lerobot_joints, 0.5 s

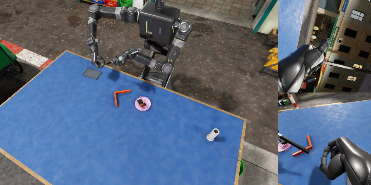R joints 93 78 -104 107 113 -27 31, 479 -262 141, -6 73 -68, 99 -2 -11, 0, tips 19 38 106, 20 51 108, 6 45 63, -10 43 56, -22 42 51. L joints 42 -4 -61 98 113 61 34, 515 -113 347, 52 -42 74, -84 -39 37, 0, tips 65 -95 79, 22 -47 86, 5 -39 79, -11 -36 75, -29 -45 74. Torso joints 249. Base. Camera 1176 413 1065, -52 -27 -81, -45 89 -1
{"right_j1.pos": 93.1, "right_j2.pos": 77.5, "right_j3.pos": -104.5, "right_j4.pos": 107.2, "right_j5.pos": 112.7, "right_j6.pos": -26.7, "right_j7.pos": 30.9, "right_grip.pos": 0, "right_thumb_x.pos": 19.2, "right_thumb_y.pos": 38.4, "right_thumb_z.pos": 106.1, "right_index_x.pos": 20.5, "right_index_y.pos": 50.9, "right_index_z.pos": 107.8, "right_middle_x.pos": 6.5, "right_middle_y.pos": 45.1, "right_middle_z.pos": 62.6, "right_ring_x.pos": -10.1, "right_ring_y.pos": 43.3, "right_ring_z.pos": 55.9, "right_little_x.pos": -22.1, "right_little_y.pos": 42.1, "right_little_z.pos": 51.0, "left_j1.pos": 41.9, "left_j2.pos": -4.2, "left_j3.pos": -61.5, "left_j4.pos": 98.3, "left_j5.pos": 113.4, "left_j6.pos": 61.1, "left_j7.pos": 33.7, "left_grip.pos": 0, "left_thumb_x.pos": 65.2, "left_thumb_y.pos": -95.4, "left_thumb_z.pos": 78.9, "left_index_x.pos": 21.6, "left_index_y.pos": -47.2, "left_index_z.pos": 86.0, "left_middle_x.pos": 5.3, "left_middle_y.pos": -39.1, "left_middle_z.pos": 79.0, "left_ring_x.pos": -11.5, "left_ring_y.pos": -36.3, "left_ring_z.pos": 74.6, "left_little_x.pos": -28.8, "left_little_y.pos": -45.3, "left_little_z.pos": 74.5, "t1.pos": 248.6, "forward.pos": 0.0, "left.pos": 0.0, "turn_left.pos": 0.0}

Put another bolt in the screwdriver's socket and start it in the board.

{"right_j1.pos": 92.2, "right_j2.pos": 77.1, "right_j3.pos": -103.0, "right_j4.pos": 106.7, "right_j5.pos": 117.4, "right_j6.pos": -27.2, "right_j7.pos": 26.9, "right_grip.pos": 0, "right_thumb_x.pos": 20.5, "right_thumb_y.pos": 44.4, "right_thumb_z.pos": 103.0, "right_index_x.pos": 20.3, "right_index_y.pos": 45.7, "right_index_z.pos": 103.7, "right_middle_x.pos": 6.5, "right_middle_y.pos": 45.1, "right_middle_z.pos": 62.6, "right_ring_x.pos": -10.0, "right_ring_y.pos": 43.5, "right_ring_z.pos": 55.7, "right_little_x.pos": -21.8, "right_little_y.pos": 42.2, "right_little_z.pos": 51.1, "left_j1.pos": 42.9, "left_j2.pos": -4.4, "left_j3.pos": -63.2, "left_j4.pos": 96.9, "left_j5.pos": 113.4, "left_j6.pos": 62.4, "left_j7.pos": 35.2, "left_grip.pos": 0, "left_thumb_x.pos": 63.8, "left_thumb_y.pos": -95.6, "left_thumb_z.pos": 79.7, "left_index_x.pos": 21.7, "left_index_y.pos": -46.4, "left_index_z.pos": 81.7, "left_middle_x.pos": 5.3, "left_middle_y.pos": -39.1, "left_middle_z.pos": 73.0, "left_ring_x.pos": -11.5, "left_ring_y.pos": -36.2, "left_ring_z.pos": 69.4, "left_little_x.pos": -28.9, "left_little_y.pos": -45.0, "left_little_z.pos": 72.9, "t1.pos": 248.2, "forward.pos": 0.0, "left.pos": -0.1, "turn_left.pos": 0.0}
